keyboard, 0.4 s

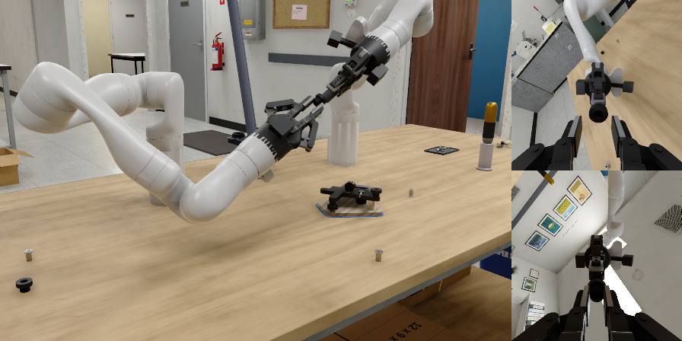R 112 154 1058, 69 -49 53, -71 -62 35, 15. L 164 116 1095, -68 50 -53, -15 61 77, 36. Camera 1189, 0 26 97, 100 0 0

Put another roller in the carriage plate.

R> x15 L> a12 f8 s7
